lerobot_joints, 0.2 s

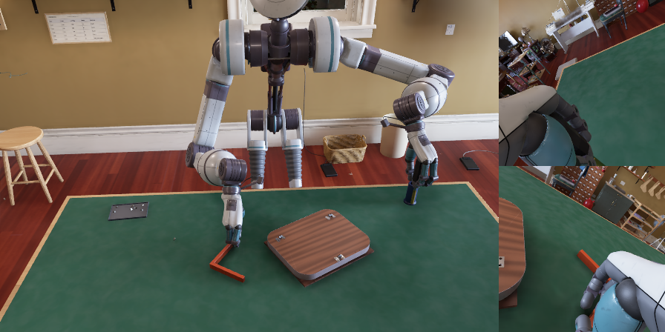R joints 34 19 -17 113 3 -83 31, 685 -190 785, 3 2 -100, 99 -17 3, 2, tips 24 42 133, 27 74 135, 9 54 92. L joints 34 72 -14 126 42 -80 63, 602 442 966, 0 0 -100, -92 -39 0, 21, tips 25 -38 153, 34 -79 154, 8 -80 155. Torso joints 475. Base. Camera 1793 -144 1795, -85 0 -53, 2 100 -3
{"right_j1.pos": 34.3, "right_j2.pos": 18.5, "right_j3.pos": -16.6, "right_j4.pos": 112.6, "right_j5.pos": 3.3, "right_j6.pos": -82.8, "right_j7.pos": 31.2, "right_grip.pos": 2, "right_thumb_x.pos": 24.1, "right_thumb_y.pos": 41.6, "right_thumb_z.pos": 133.4, "right_index_x.pos": 26.9, "right_index_y.pos": 74.5, "right_index_z.pos": 135.0, "right_middle_x.pos": 8.9, "right_middle_y.pos": 54.3, "right_middle_z.pos": 92.4, "left_j1.pos": 34.0, "left_j2.pos": 72.4, "left_j3.pos": -13.9, "left_j4.pos": 126.2, "left_j5.pos": 41.6, "left_j6.pos": -80.0, "left_j7.pos": 62.6, "left_grip.pos": 18, "left_thumb_x.pos": 24.9, "left_thumb_y.pos": -37.6, "left_thumb_z.pos": 152.9, "left_index_x.pos": 34.0, "left_index_y.pos": -79.0, "left_index_z.pos": 154.4, "left_middle_x.pos": 8.0, "left_middle_y.pos": -80.0, "left_middle_z.pos": 154.5, "t1.pos": 475.4, "forward.pos": 0.0, "left.pos": 0.0, "turn_left.pos": 0.0}

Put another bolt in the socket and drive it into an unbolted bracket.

{"right_j1.pos": 34.3, "right_j2.pos": 18.5, "right_j3.pos": -16.6, "right_j4.pos": 112.6, "right_j5.pos": 3.4, "right_j6.pos": -82.8, "right_j7.pos": 31.2, "right_grip.pos": 2, "right_thumb_x.pos": 24.2, "right_thumb_y.pos": 41.9, "right_thumb_z.pos": 133.3, "right_index_x.pos": 26.9, "right_index_y.pos": 74.5, "right_index_z.pos": 135.0, "right_middle_x.pos": 8.9, "right_middle_y.pos": 54.0, "right_middle_z.pos": 91.8, "left_j1.pos": 34.0, "left_j2.pos": 72.5, "left_j3.pos": -13.8, "left_j4.pos": 126.3, "left_j5.pos": 41.7, "left_j6.pos": -80.1, "left_j7.pos": 62.7, "left_grip.pos": 6, "left_thumb_x.pos": 26.9, "left_thumb_y.pos": -64.6, "left_thumb_z.pos": 142.9, "left_index_x.pos": 31.6, "left_index_y.pos": -65.9, "left_index_z.pos": 150.4, "left_middle_x.pos": 8.2, "left_middle_y.pos": -66.6, "left_middle_z.pos": 148.6, "t1.pos": 475.5, "forward.pos": 0.0, "left.pos": 0.1, "turn_left.pos": 0.0}
